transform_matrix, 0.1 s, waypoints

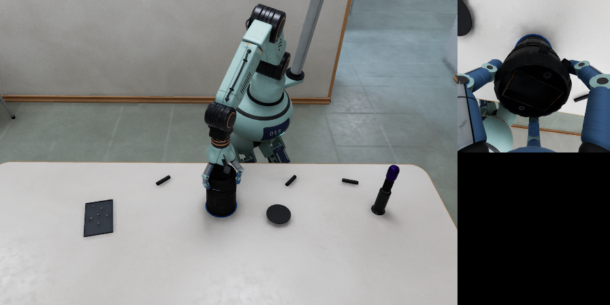R 288 -452 143, 1 0 -100, -75 -66 0, 99, tips 0 -59 146, 49 29 147, -50 29 147. Base. Camera 1106 -959 1109, -62 41 -66, 54 84 1
matrix: 0.658 -0.753 0.009 0.288 -0.753 -0.658 -0.005 -0.452 0.009 -0.003 -1.000 0.143; gripper: 0.099; thumb: 0.000 -0.059 0.146; index: 0.049 0.029 0.147; middle: -0.050 0.029 0.147
base: 0.000 0.000 0.000

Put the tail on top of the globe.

matrix: 0.664 -0.748 0.003 0.288 -0.748 -0.664 0.000 -0.452 0.002 -0.002 -1.000 0.143; gripper: 0.105; thumb: 0.000 -0.060 0.146; index: 0.051 0.030 0.147; middle: -0.052 0.030 0.147
base: 0.000 -0.001 0.000
